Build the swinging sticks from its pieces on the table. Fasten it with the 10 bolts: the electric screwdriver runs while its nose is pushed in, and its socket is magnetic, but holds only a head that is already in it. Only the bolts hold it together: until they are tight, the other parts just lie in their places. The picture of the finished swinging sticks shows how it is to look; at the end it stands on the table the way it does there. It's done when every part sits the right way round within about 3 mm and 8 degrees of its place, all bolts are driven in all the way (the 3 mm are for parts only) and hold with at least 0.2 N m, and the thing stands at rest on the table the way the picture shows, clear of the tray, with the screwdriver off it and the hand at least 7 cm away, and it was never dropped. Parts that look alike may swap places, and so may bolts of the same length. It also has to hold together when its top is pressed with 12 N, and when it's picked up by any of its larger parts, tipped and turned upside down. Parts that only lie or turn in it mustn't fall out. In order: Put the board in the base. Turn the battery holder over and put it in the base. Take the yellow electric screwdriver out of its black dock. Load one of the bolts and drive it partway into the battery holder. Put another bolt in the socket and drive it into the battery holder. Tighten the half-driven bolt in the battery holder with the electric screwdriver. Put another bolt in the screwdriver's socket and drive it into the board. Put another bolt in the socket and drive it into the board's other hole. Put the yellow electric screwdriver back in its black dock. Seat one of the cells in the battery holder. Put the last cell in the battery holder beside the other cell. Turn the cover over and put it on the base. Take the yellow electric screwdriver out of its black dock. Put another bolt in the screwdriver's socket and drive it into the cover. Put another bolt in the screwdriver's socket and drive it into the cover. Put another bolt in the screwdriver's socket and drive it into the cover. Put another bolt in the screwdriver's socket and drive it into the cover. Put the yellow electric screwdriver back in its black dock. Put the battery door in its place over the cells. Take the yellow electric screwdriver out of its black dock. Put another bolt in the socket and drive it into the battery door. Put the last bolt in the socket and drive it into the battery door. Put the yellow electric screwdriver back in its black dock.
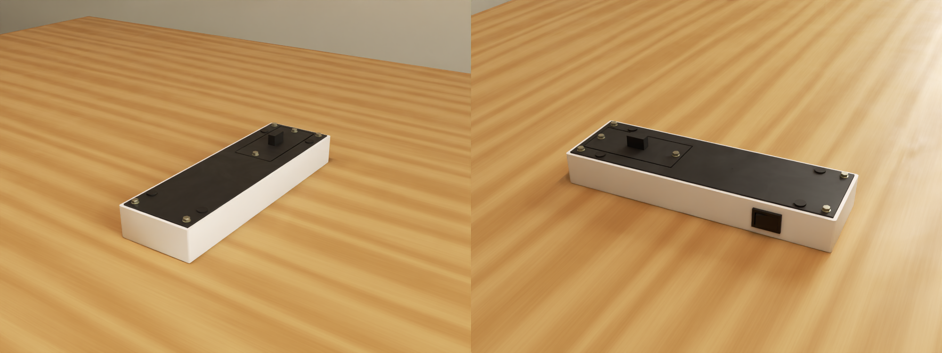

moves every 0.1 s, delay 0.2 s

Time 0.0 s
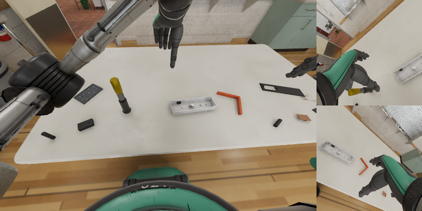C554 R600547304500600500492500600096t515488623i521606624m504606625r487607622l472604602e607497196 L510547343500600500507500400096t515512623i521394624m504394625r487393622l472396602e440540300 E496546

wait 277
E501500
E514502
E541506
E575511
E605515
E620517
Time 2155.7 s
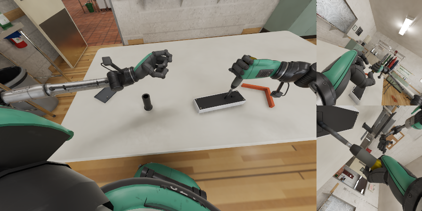C555 R572571349465508593407511465000t535561604i520535571m506535571r491530566l479529563e605568231 L506557330593504464465536413015t517474606i517432608m506456574r490460566l479461560e384545284 E520546

R485505496502500489500 L515484517517491505500t500502501i500498501m500500502r500500501l500500501
R486505496502500489500 L514484517516490505500i499495502m500500502
R486506496502500489500 L511482519516489505500m500500502
R486506496502500489500 L508482520515488505500t500501501i500500501m500500501r500500501l500500501
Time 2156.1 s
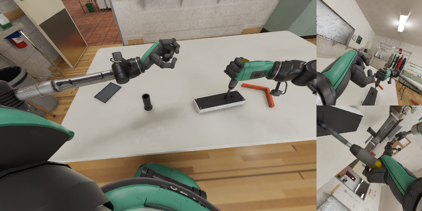C555 R567572348467510594409523465000t535561604i520535571m506535571r491530566l479529563e607567229 L512553335596516475470551419005t518468604i518439605m506457571r490460563l479461557e388549288 E520546

R487506497501500490500 L504481522515488504500t500499500i500501500
R489506497501499491500r499513487 L501482522514487505500t500496498i501505498m500500499r500500499l500500499
R493505497501500493500 L497482524514486505500t500492497i501508497m500500497r500500497l501500497
R496503498 L493483526513485506500t500500501i500500501m500500501r500500501l500500501
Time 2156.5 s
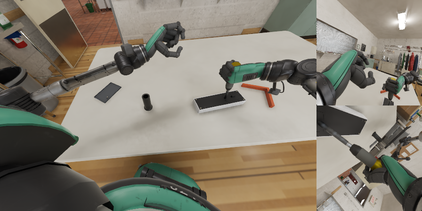C555 R561574346468512594414538466000t535561604i520535571m506535571r491530565l479529563e608565228 L517545345596527497479568430012t517472607i518434608m506457574r490460566l479461559e393558289 E520546

R499501499500500498500 L490483528511484506500i499497502m500500502
L487484528510484506500t500504502r500500502l500500502
R501500499 L482486527509483506500
R501499500 L478488527508483507500t500499500i500501500
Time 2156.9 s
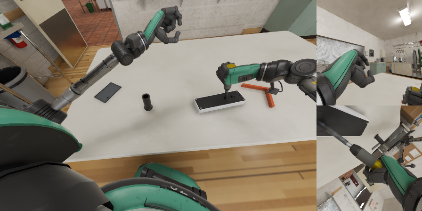C555 R558575346469513594416544467000t535561604i520535571m506535571r491530565l479529563e609564228 L514538356592533521486578440008t517470606i518437608m506457574r490460566l479461559e401571288 E520546

R501496500 L474492527506483508500t500499499
R501492500 L470494527504483508500t501495498i501505498m500500498r500500498l500500499
R501483499 L466498526503482508500t501490496i502509496m500500497r500500497l501500497
R500475499 L463501525502482509500t501487495i502512494m500500497r500500497
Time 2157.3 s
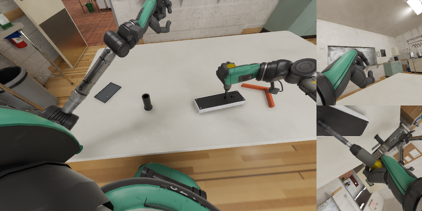C555 R558575346469513594417544467000t535561604i520535571m506535571r491530566l479529563e608564228 L505534368581538545491584446009t517470607i518436608m506457575r490460566l479461560e407577287 E520546

R500473500r498513487 L460506523499483510500i501508496m500500497r500500497l501499497
R500478500 L458510521497484509500t499506503i499494504m500500502r500500502l500500502
R500486499 L457514519496485509500m500500502r500500502
R499493499 L456517517495485509500l500500502
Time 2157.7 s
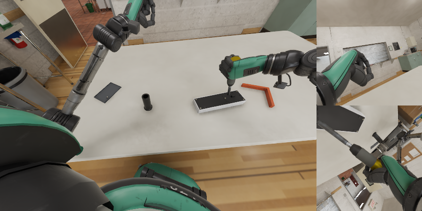C555 R563569348470513594416544467000t535561604i520535571m506535571r491530565l479529563e614563232 L495537382563546563493584446000t518459602i520447603m506457571r490460563l479461557e411581289 E520546

L456520513494486509500m500500502r500500501l500500501
Rr498513488 L457524509492488509500
L458526506491489509500
L459527504491490508500
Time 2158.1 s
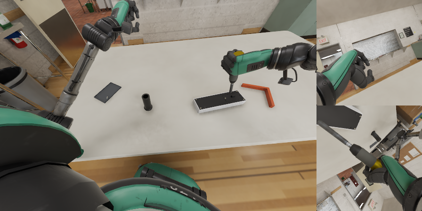C555 R558563346469513594417544467000t535561604i520535571m506535571r491530565l479529563e610560230 L471542387542557570495579439004t517467606i518439608m506457573r491460565l479461559e402577282 E520546

L460529501490491508500
L462531498489492507500
Rl499510485 L463532495489493507500
L464534492488493507500
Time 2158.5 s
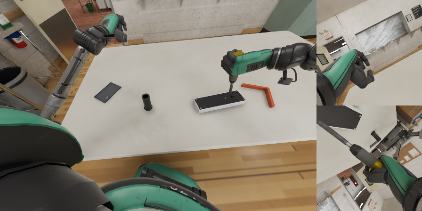C555 R558563346469513594417544467000t535561604i520535571m506535571r491530566l479529563e610560230 L454554389525570567496570429005t517467606i518438608m506457575r491460566l479461559e395575277 E520546

L466534490488494506500
L467535488487495506500
Rm499510484 L469537485487496505500
L472538482487497505500
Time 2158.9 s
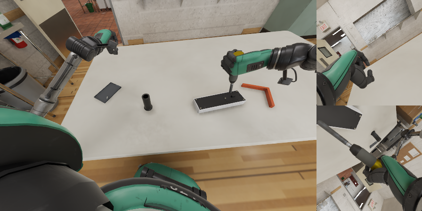C555 R558563346469513594417544467000t535561604i520535571m506535571r491531566l478530563e610560230 L441566386514580558497559419005t517467606i518438608m506457575r491460566l479461559e389572270 E520546

L474538479486497504500
L474537478486498504500
L475537477486498503500
L477538475486499503500e493496482
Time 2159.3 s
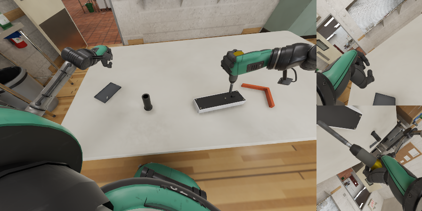C555 R558563346469513594417544466000t535561604i520535571m505535571r491531566l478530563e610560230 L428581379506590544498544410005t517467606i518438608m506457575r491460566l479461559e385571263 E520546

L480537472486500502500
L482536470486500501500
Rm500510484 L484535468486501501500
L485535468486501501500
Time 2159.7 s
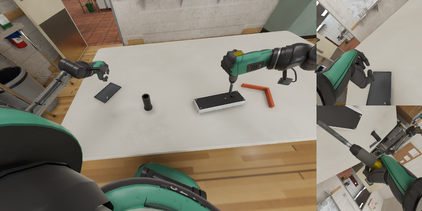C555 R558563346469513594417544467000t535561604i520535571m505535571r491531566l478530563e610560230 L417599368501597524498524403005t517467606i518438608m506457575r491460566l479461559e382570255 E520546

L487530472488501500500
L490524478490500500500
L493514487494500500500
Rl500510484 L497506494
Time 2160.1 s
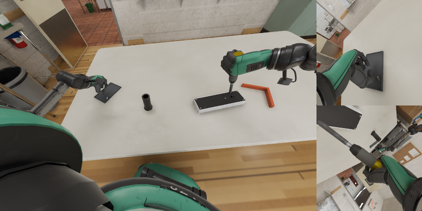C555 R558563346469513594417544467000t535561604i520535571m506535571r491531566l478530563e610560230 L411613355500600506497506400005t517467606i518438608m506457575r491460566l479461559e382571248 E520546

hold
hold
hold
Rr499513487
hold
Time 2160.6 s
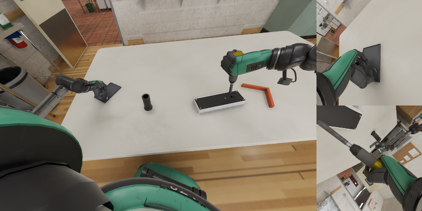C555 R558563346469513594417544467000t535561604i520535571m506535571r491531566l479530563e610560230 L409617351500600500497500400005t517467606i518438608m506457575r491460566l479461559e382570246 E520546

hold
hold
hold
hold
hold
hold
hold
Rr498512487
hold
Rl499509485
hold
Rm499510484
hold
hold
hold
hold
hold
hold
hold
Rm500510484
hold
hold
hold
Rr498513488
hold
hold
Rl500510484
hold
Ri501508484
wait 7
Rr499513487
hold
hold
hold
hold
hold
hold
Ri502509485
hold
hold
hold
hold
Rl499509485
Ri501509485m499510484
Rr498513488
hold
hold
hold
hold
hold
L501501499
L504503499
L506506498
L506507499
L504507499
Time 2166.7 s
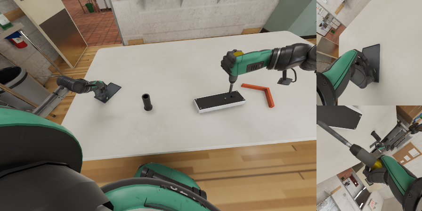C555 R558563346469513594417544467000t535561604i520535571m505535571r491531566l478529563e610560230 L410618351500600500497500400005t517467606i518438608m506457575r491460566l479461559e382571246 E520546

L501505499500500501500
hold
hold
Rl500510484
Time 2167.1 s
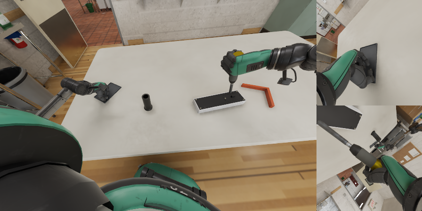C555 R558563346469513594417544467000t535561604i520535571m505535571r491531566l478529563e610560230 L412620351500600500497500400005t517467606i518438608m506457575r491460566l479461559e382572246 E520546

Rr498512487
Rm500510484
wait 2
L500500500
L500501500
Ri501509485 L499502500
L499502499
hold
L500501499
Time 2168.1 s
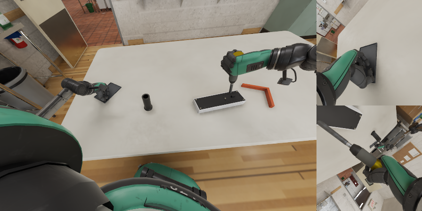C555 R558563346469513594417544467000t535561604i520535571m506535571r491530565l479530563e610560230 L411621351499600500497500400005t517467606i518438608m506457575r491460566l479461559e382572246 E520546

L500502500
hold
L500501500
Rr499513488
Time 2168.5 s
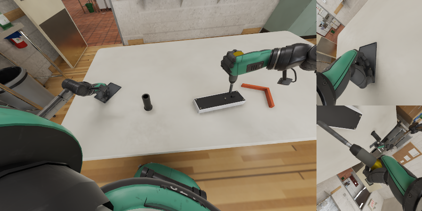C555 R558563346469513594417544467000t535561604i520535571m506535571r491530565l479530563e610560230 L411622351499600500497500400005t517467606i518438608m506457575r491460566l479461559e382572246 E520546

hold
hold
Lt500501501
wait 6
Rl499509485
L500500501
Rr498513487 L500499502500500499500
L500499504t501501501
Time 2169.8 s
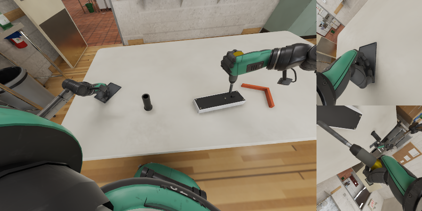C555 R558563346469513594417544467000t535561604i520535571m506535571r491531566l479530563e610560230 L411622351499600500497500400005t517468606i518438608m506457575r491460566l479461559e382572246 E520546

L500499505
L500500506
L500500506
Rm499510485 L500500506
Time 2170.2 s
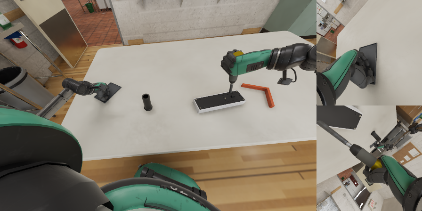C555 R558563346469513594417544467000t535561604i520535571m506535571r491530566l478529563e610560230 L412621352500600500496500400006t518468607i518438608m506457575r491460566l479461559e382572247 E520546

L500500506
L500500506t499500501
L500500506
L500500506
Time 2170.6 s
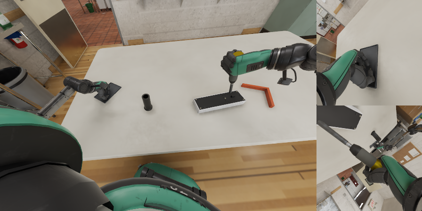C555 R558563346469513594417544467000t535561604i520535571m505535571r491530566l478529563e610560230 L412621354500600500496500400006t518468607i518438608m506457575r491460566l479461559e382572250 E520546

Ri501509486l500510484 L500500506
L500500505t500499500
L500500506
L500500506
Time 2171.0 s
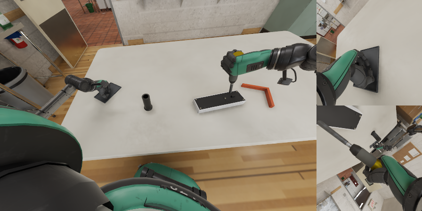C555 R558563346469513594417544467000t535561604i520535571m505535571r491530566l478529563e610560230 L412621357500600500497500400005t517468607i518438608m506457575r491460566l479461559e383571252 E520546

Rm500510484 L500500506
L500500506
L499500506t500500499
L500500505
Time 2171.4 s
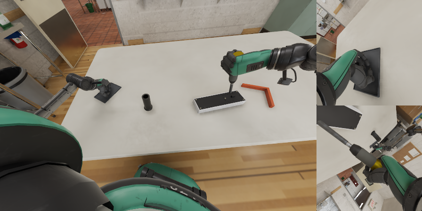C555 R558563346469513594417544467000t535561604i520535571m505535571r491530566l479530563e610560230 L412621359500600500496500400005t517467607i518438608m506457575r491460566l479461559e383571254 E520546

L500500505
L500499505t500501500
L500497503
L499494501
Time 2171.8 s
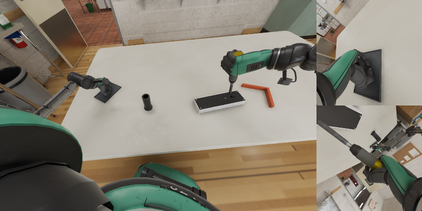C555 R558563346469513594417544467000t535561604i520535571m506535571r491530566l479530563e610560230 L412622361500600500496500400004t517467606i518438608m506457575r491460566l479461559e383571257 E520546

L497490498
L495489498
L494489498
L496493499
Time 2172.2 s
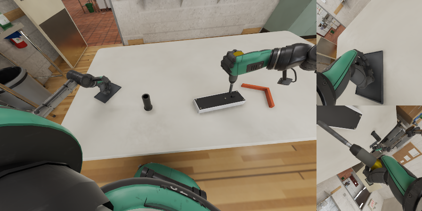C555 R558563346469513594417544467000t535561604i520535571m506535571r491530566l479530563e610560230 L411620362500600500497500400005t517468606i518438608m506457575r491460566l479461559e383570257 E520546

Ri502509485 L498497499
hold
hold
hold
hold
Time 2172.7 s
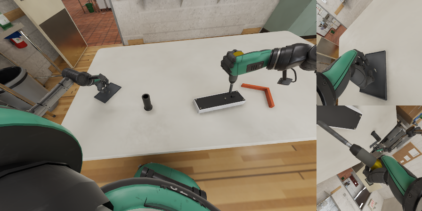C555 R558563346469513594417544467000t535561604i520535571m505535571r491530565l478529563e610560230 L410617362500600500497500400005t517468606i518438608m506457575r491460566l479461559e382569256 E520546

Rr498513488
Ri501509485l499509485
hold
hold
hold
hold
hold
hold
hold
hold
hold
Rl500510484
hold
hold
hold
hold
hold
Rr499513487
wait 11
Rm499510483
Rr498512487
Rl499509485
hold
hold
hold
hold
hold
hold
hold
Rl500510485
hold
Rm500510484 L503499499499500499500
Rr498513488 L507498498499500498500
L517497497498499496500
L527496495496498494500
L536494493494497493500
L542492492493496492500
